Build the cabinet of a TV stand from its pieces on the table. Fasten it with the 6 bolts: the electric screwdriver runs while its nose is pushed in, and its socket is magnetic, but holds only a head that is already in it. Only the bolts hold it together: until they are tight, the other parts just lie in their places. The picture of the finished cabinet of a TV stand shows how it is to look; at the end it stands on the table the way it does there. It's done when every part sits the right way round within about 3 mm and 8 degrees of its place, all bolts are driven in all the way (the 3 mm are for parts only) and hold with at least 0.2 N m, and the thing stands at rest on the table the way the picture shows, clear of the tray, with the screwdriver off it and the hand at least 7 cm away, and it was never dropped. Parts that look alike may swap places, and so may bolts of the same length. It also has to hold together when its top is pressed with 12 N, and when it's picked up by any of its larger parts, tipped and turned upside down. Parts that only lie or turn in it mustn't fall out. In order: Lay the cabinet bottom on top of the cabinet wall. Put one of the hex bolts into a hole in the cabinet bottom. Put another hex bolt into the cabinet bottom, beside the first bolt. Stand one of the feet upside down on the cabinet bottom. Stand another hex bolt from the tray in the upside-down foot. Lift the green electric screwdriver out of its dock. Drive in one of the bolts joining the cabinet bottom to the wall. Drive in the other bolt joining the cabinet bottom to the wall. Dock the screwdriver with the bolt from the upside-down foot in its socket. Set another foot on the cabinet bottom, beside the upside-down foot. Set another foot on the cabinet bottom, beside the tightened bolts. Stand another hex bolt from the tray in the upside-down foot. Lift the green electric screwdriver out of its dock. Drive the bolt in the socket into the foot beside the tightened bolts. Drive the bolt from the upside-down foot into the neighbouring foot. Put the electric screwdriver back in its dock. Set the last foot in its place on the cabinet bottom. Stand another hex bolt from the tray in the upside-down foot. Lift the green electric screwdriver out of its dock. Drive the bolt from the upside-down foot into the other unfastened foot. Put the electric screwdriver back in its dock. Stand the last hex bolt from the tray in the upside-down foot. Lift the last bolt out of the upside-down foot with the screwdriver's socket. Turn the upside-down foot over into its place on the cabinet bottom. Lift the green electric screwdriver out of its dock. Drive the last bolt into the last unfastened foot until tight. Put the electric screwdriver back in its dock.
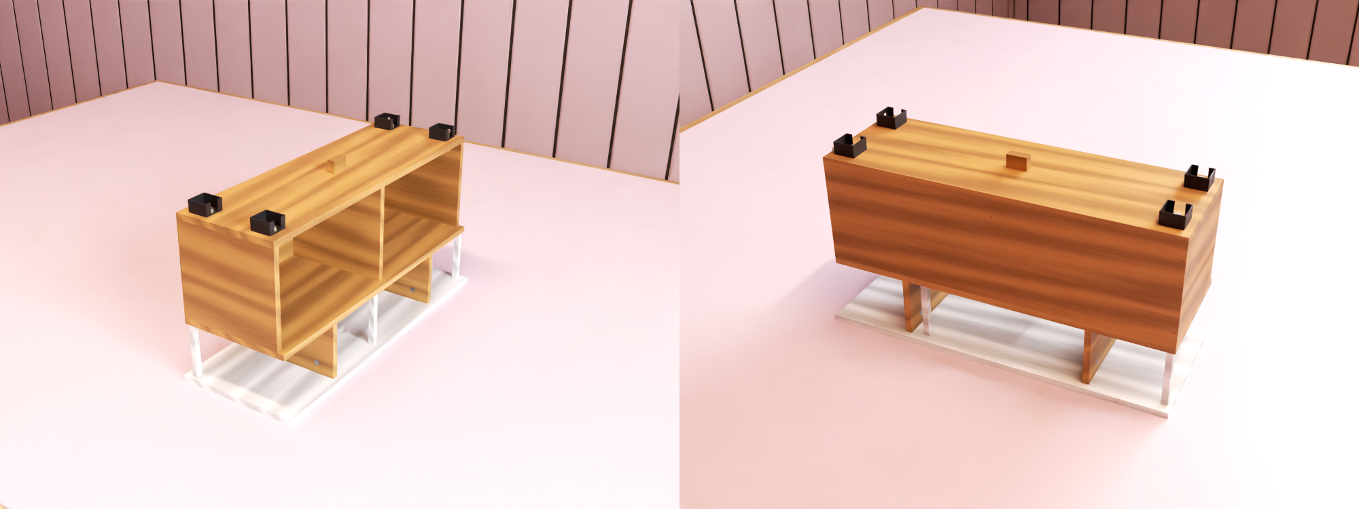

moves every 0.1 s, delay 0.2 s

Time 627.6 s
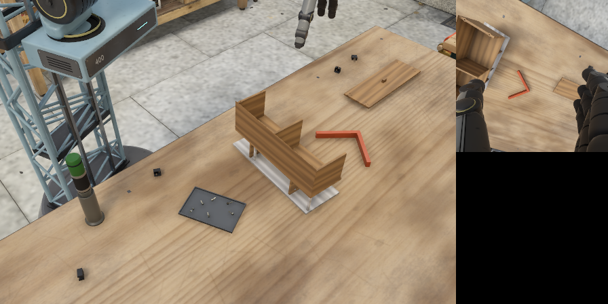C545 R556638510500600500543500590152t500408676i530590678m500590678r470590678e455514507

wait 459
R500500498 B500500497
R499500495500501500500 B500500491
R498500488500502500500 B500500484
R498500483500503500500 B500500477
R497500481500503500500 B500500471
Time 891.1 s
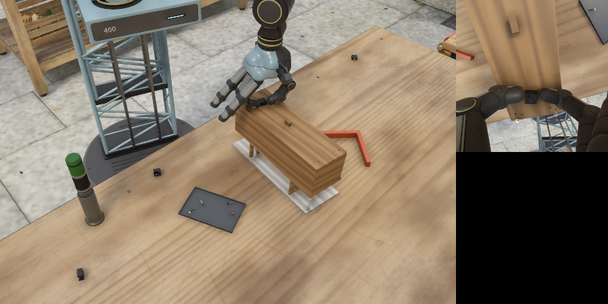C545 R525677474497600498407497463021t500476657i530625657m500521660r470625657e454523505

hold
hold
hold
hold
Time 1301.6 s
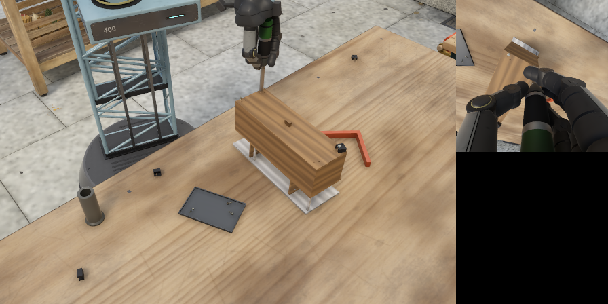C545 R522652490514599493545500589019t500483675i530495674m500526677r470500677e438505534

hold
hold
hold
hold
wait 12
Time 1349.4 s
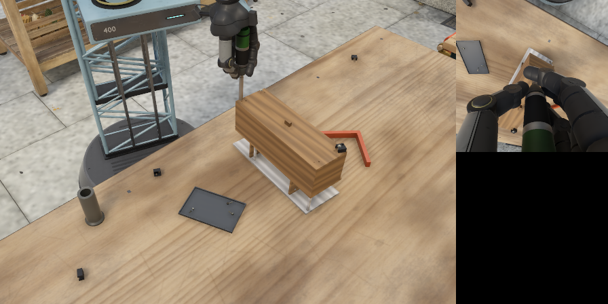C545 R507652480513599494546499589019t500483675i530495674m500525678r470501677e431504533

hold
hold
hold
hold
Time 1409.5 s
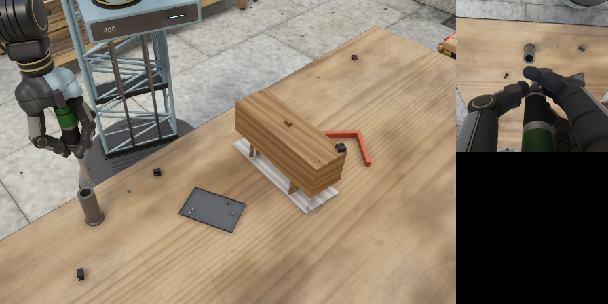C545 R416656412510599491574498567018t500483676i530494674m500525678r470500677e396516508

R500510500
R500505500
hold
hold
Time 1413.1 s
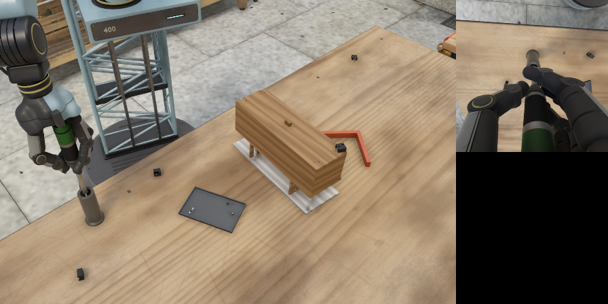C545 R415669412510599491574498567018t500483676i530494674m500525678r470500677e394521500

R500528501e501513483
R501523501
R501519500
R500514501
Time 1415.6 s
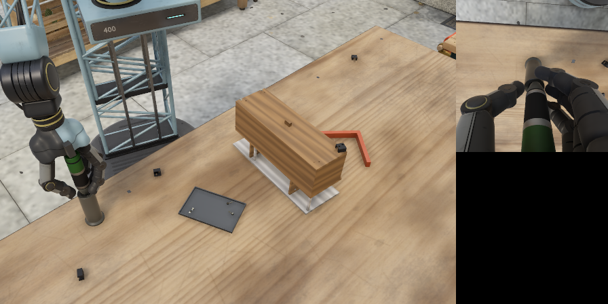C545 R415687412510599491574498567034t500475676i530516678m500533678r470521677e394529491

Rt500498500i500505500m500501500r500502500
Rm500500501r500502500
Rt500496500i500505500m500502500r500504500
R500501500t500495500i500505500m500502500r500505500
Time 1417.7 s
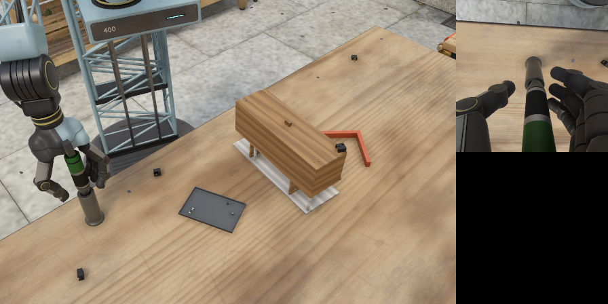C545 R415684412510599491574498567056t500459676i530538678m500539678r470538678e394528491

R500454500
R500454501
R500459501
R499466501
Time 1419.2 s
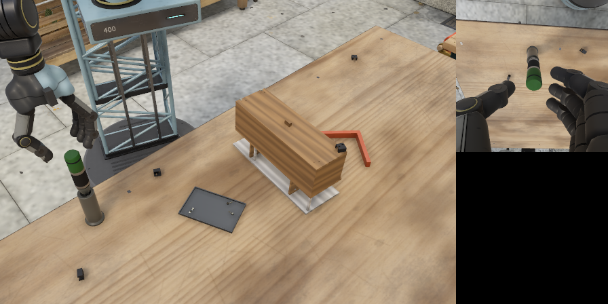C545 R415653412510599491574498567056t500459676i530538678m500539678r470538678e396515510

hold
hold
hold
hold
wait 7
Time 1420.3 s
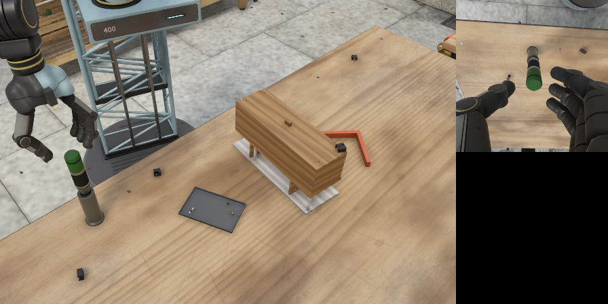C545 R415653412510599491574498567056t500459676i530538678m500539678r470538678e396515510

hold
hold
hold
hold
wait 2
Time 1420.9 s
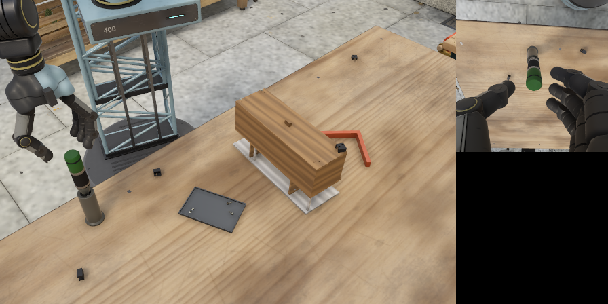C545 R415653412510599491574498567056t500459676i530538678m500539678r470538678e396515510

hold
hold
hold
hold
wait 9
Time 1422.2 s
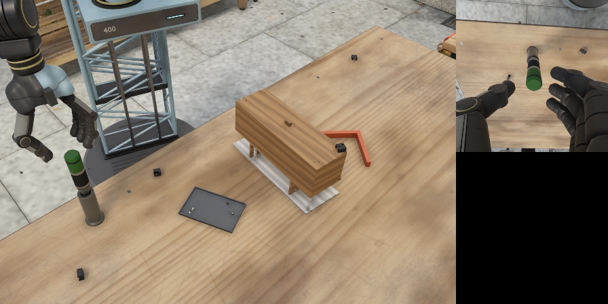C545 R415653412510599491574498567056t500459676i530538678m500539678r470538678e396515510

hold
hold
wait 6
R500499500
R500491500
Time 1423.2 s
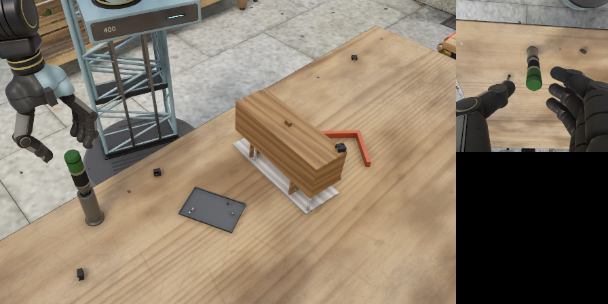C545 R415653412510599491574498567056t500459676i530538678m500539678r470538678e396515510

R500481500
R500477500
R500481501
R500489500
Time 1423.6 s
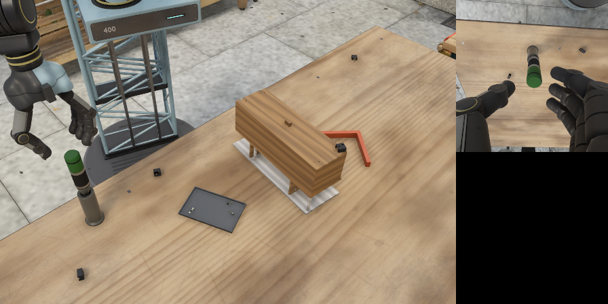C545 R415649412510599491574499567056t500459676i530538678m500539678r470538678e397513513

hold
hold
hold
hold
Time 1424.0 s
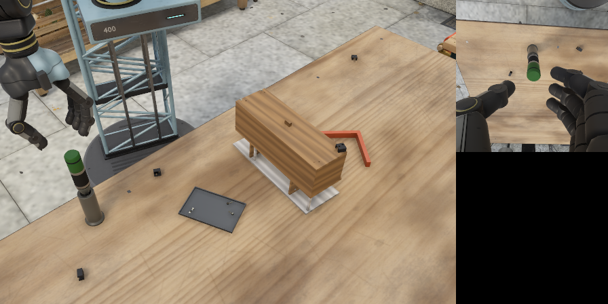C545 R415645413510599491574498567056t500459676i530538678m500539678r470538678e397512515

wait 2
Rt500495502i500510502m500505502r500510502
Rt500479505i500528503m500520504r500536502
Rt500464504i500558497m500533503r500564493
Rt500454499i500570483m500543499r500563486
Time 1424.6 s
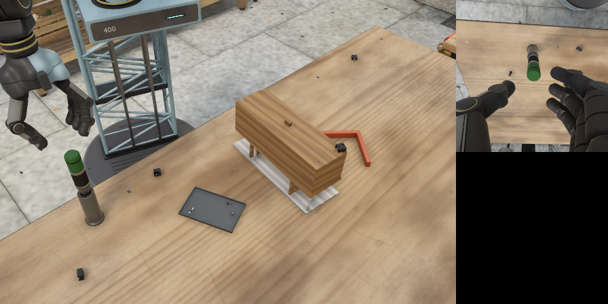C545 R415645412510599491574498567058t500459676i530539678m500540678r470540678e397512514

Rt500466497i500550483m500535496r500551479
Rt500480496i500526486m500521496r500526485
Rt500489496i500515488r500516489
Rt500494498i500511491r500508493
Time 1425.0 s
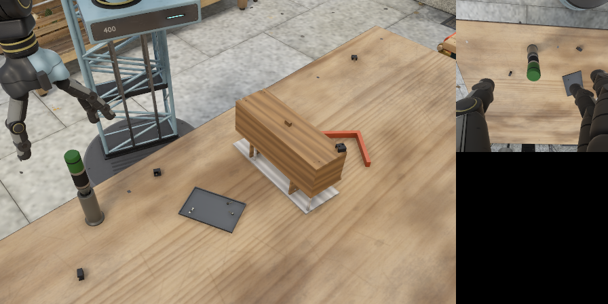C545 R415645412510599491574498567142t500417679i530608669m500583681r470608669e397512514

Rt500497498r500505496
Rt500499499i500504497
Rr500503497
Rr500502498
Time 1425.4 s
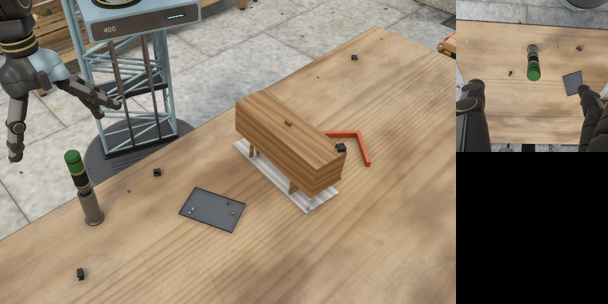C545 R415645412510599491574498567152t500408676i530623658m500590678r470622659e397512514

hold
Rr500502498
hold
Rr500503497
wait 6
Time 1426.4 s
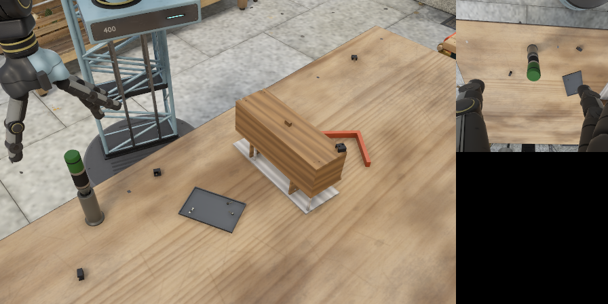C545 R415645412510599491574498567152t500407676i530625657m500590678r470623659e397512514

hold
hold
hold
hold
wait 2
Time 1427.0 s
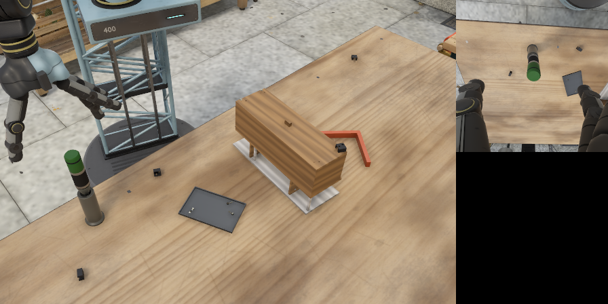C545 R415645412510599491574498567152t500407676i530625657m500590678r470623659e397512514

hold
hold
hold
hold
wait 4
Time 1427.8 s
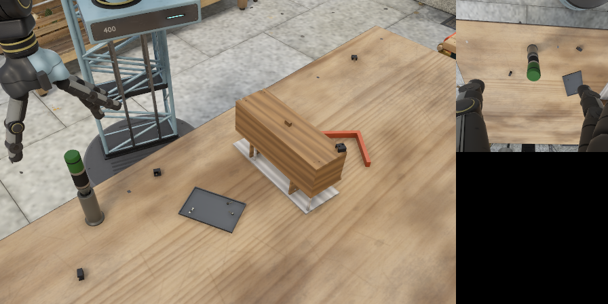C545 R415645412510599491574498567152t500407676i530625657m500590678r470623659e397512514

hold
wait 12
R500498499t500504500m500497500r500502498
R500496497t500507500m500494500
R500494490501504499500t500510500m500491500
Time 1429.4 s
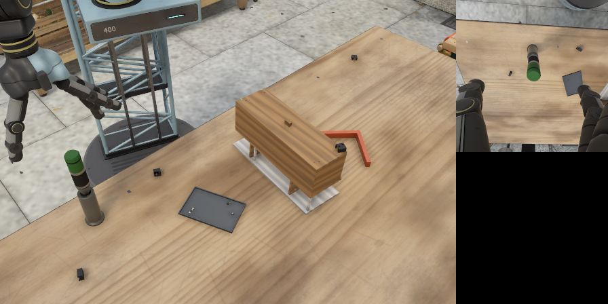C545 R415645412510599491574498567152t500407676i530625657m500590678r470623659e397512514

R500495478502510497500t500510500m500490500
R500497471503517496500t500510500m500490500
R500499472505524496500t500508499m500490499
R501499477506528495500t500507499m500490499
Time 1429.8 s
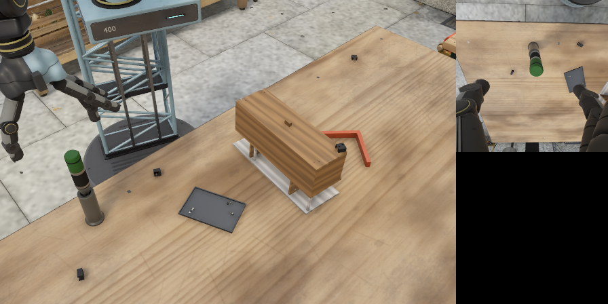C545 R415643406512599492580495560137t500418676i530625657m500579679r470622660e397515509

R500499480506529495500t500506499m500490499
R499500482506529495500t500506500m500490500
R500500484506529496500t500507500m500489500
R501501485506528496500t500508500m500489500
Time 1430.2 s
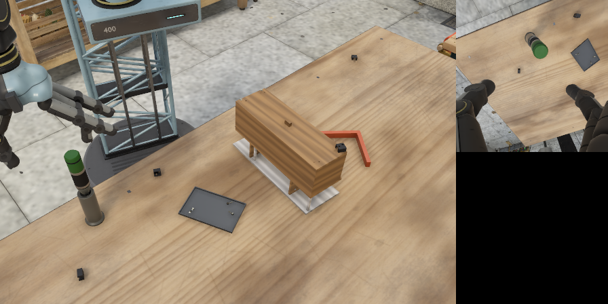C545 R415642397516599495596486524117t500427676i530625657m500567678r470622660e398520502

R501503485506528496500t500509500m500488500
R500505486507529496500t500509500m500488500
R500506486508529496500t500509500m500488495e509511485
R500507486508528497500t500509500m500488490
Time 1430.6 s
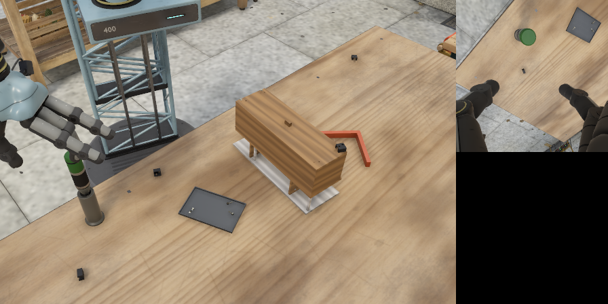C545 R415643391520598496596480482095t500435676i530625657m500553678r470622660e400524496

R500508487508528497500t500509500m500489486
R500509488508528497500t500509500m500490486
R500510490508529497500t500509499m500490491
R500511490508528498500t500510494m500490496
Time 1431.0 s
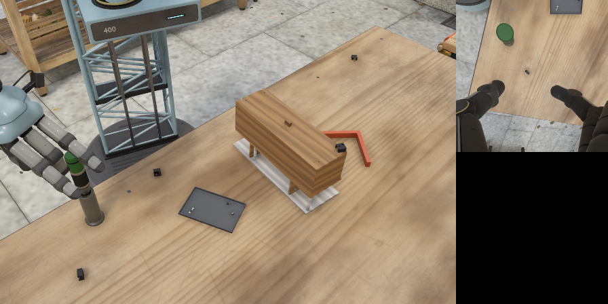C545 R415646385524597499579480442070t500444676i530625657m500538666r470622660e403529489

R500512490508528498500t500511488m500490499
R500512491509528498500t500512484m500495500
R500513492509528498500t500511487m500495500
R500513493509528498500t500510492m500496500
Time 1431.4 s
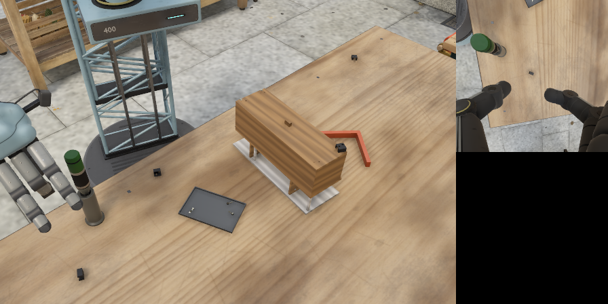C545 R415651381527596500548487414046t500457669i530625657m500526660r470622660e405533484

R501514494510528499500t500508497
R500514494510528499500t500506500
R500514495510528499500t500505501
R500514496510528499500t500506501
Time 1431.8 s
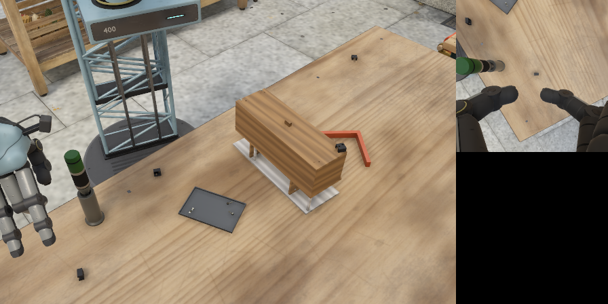C545 R415656378529596503510500400030t500469657i530625657m500522660r470622660e408539478

R499514496510528500500t500505500
R500515496511528500500t500500499m500499500
R500515496511528500500t500502498i500498502m500495498r500502498
R500515497511527500500t500505497i500493506m500489495r500498501
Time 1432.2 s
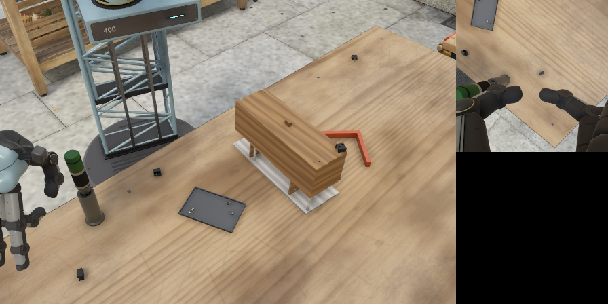C545 R415662376532595504470515406024t500474658i530625657m500521660r470622660e411544474

R500515496511527500500t500509496m500486493r500494504
R500515497512527500500t500502501i500502498m500504502r500506494
R501516498512527500500t500499502r500505496
R500515498512528501500r500508494
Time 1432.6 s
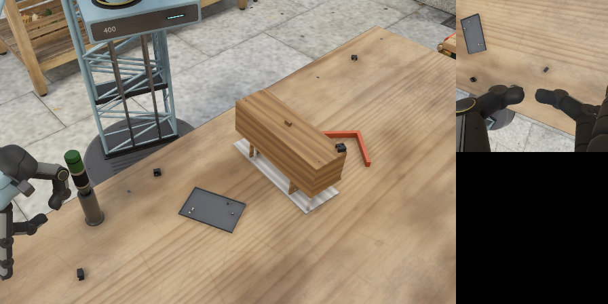C545 R415668375534594507436529429008t500479655i530619662m500510655r470614666e413550469

R499515498512528501500r500503497
R499515498512527501500r500505495
R500516497512527502500
R500515497513527502500
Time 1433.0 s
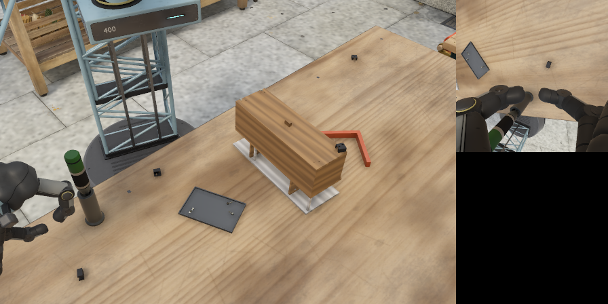C545 R415674374537593510414538465020t500477658i530625657m500521660r470620661e416555465

R500515498513526502500r500502498
R499516498513526502500
R499515498513526502500
R500515499513527502500
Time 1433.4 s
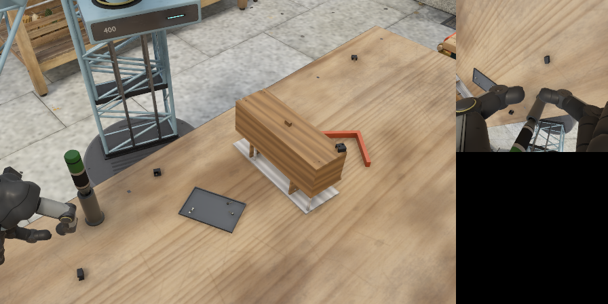C545 R415681373538592512408538507021t500477658i530625657m500521660r470624657e418562461

R500515498513527503500
R500516499514526503500
R500517498514526503500e506521490
R499517498514526503500
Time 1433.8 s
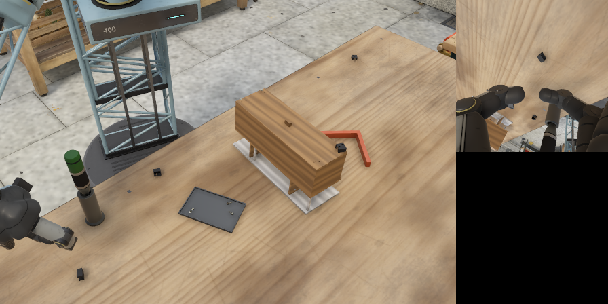C545 R415687372540590515417529548021t500477658i530625657m500521660r470624657e420570458

R500517498514526503500
R501519498514525503500
R500522497514524503500
R501524498512522503500
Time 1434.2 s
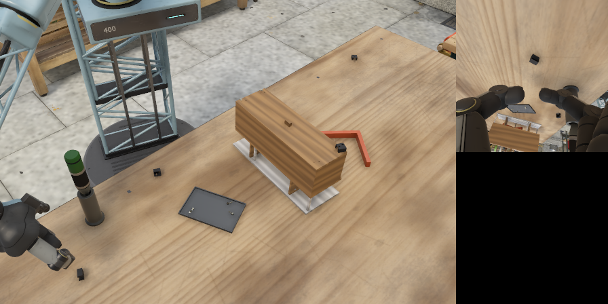C545 R415694372543589518441513580021t500477658i530625657m500521660r470624657e421578454

R501525498510518502500
R501523499507512502500
R501520499504506501500
R502514500
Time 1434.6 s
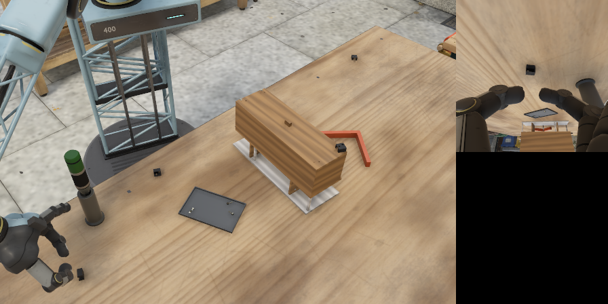C545 R415704371545587520466496594021t500477658i530625657m500521660r470624657e421588451

R501506500499501500500
hold
R500499500500500500500
hold
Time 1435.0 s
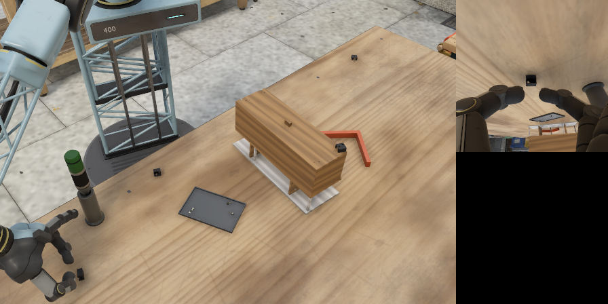C545 R416709371545587520470494595021t500477658i530625657m500521660r470624657e421590450

hold
hold
hold
hold
hold
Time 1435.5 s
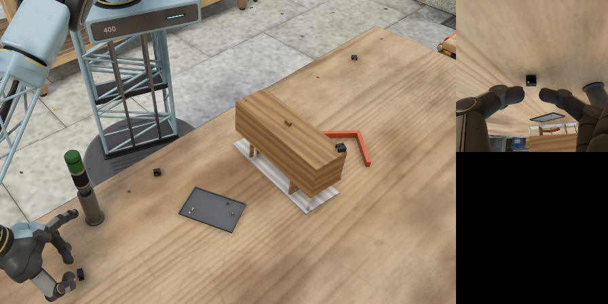C545 R416708370545587520470494595021t500477658i530625657m500521660r470624657e420590450

hold
hold
hold
hold
hold
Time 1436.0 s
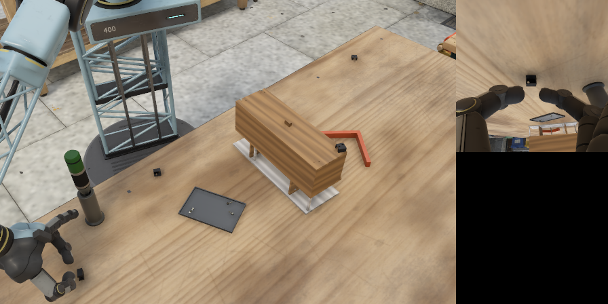C545 R416708370545587520470494595021t500477658i530625657m500521660r470624657e420590450

hold
hold
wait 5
R500502501
R501505502
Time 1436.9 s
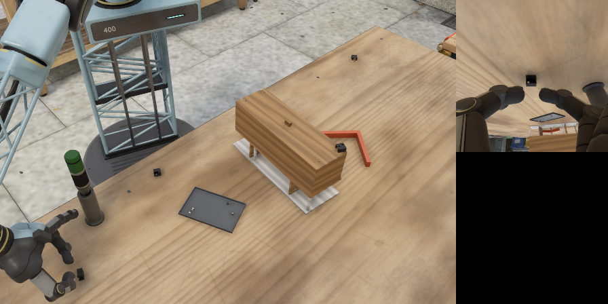C545 R416708370545587520470494595021t500477658i530625657m500521660r470624657e420590450

R502507502
R503507501
R502506501
R502506501
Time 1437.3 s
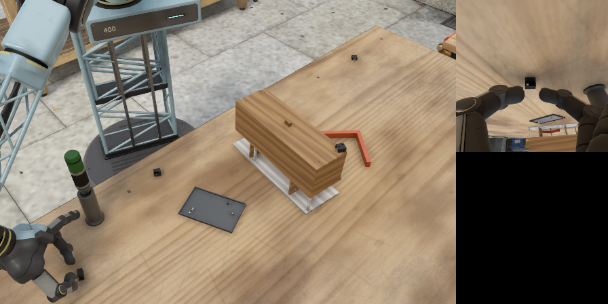C545 R416711371545587520469494595021t500477658i530625657m500521660r470624657e421591450

R502505501
R502505500
R501505500
R501505500
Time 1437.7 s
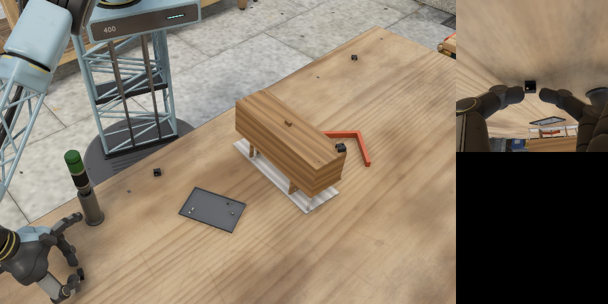C545 R417713371545587520469494595021t500477658i530625657m500521660r470624657e421593450

R501504501
R502504501
R501504501
R501503500
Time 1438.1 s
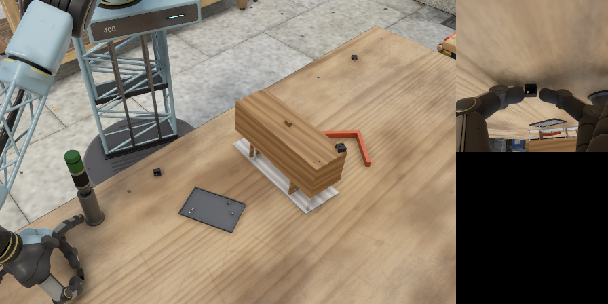C545 R418715372545587520470494595021t500477658i530625657m500521660r470624657e421594449

hold
hold
Rt500503500m500497500
Rt500501500m500499499
Rt500501500i500496503m500498499r500498502
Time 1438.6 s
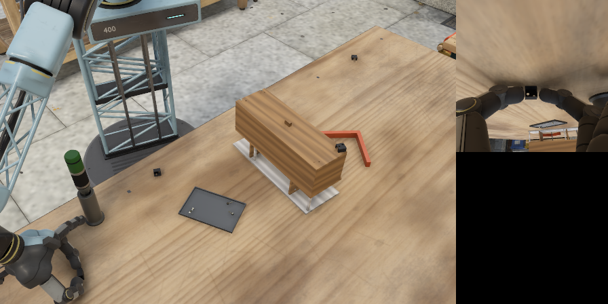C545 R418716372545587520470494595021t500477658i530625657m500521660r470624657e421594449

Rt500501500i500494505m500498499r500497503
Ri500493506r500496504
R500499500r500495504
R501497500i500495504r500494505
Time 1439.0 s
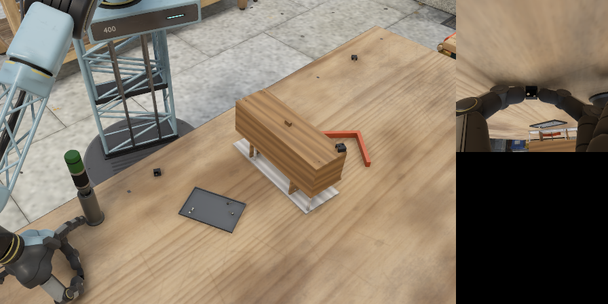C545 R418716372545587520470494595017t500478658i530621660m500519659r470623658e421594449

R501494500
R500493500
Rr500498501
Rr500499501
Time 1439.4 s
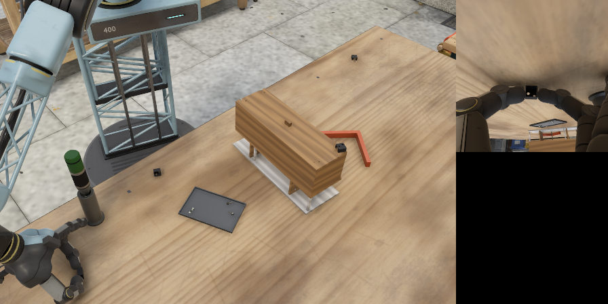C545 R418714372545587520470494595017t500478658i530617664m500518659r470617663e421593450

hold
hold
hold
hold
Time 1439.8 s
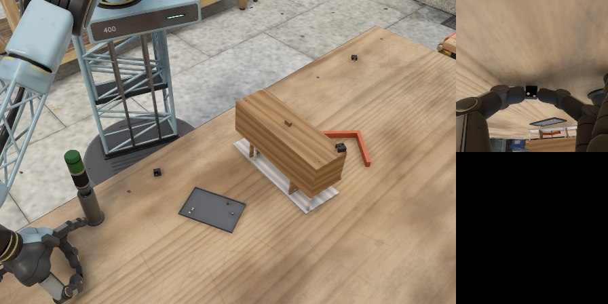C545 R418714371545587520470494595017t500478658i530616664m500518659r470616664e421593450

hold
hold
Rt500501499
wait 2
Rt500501500
hold
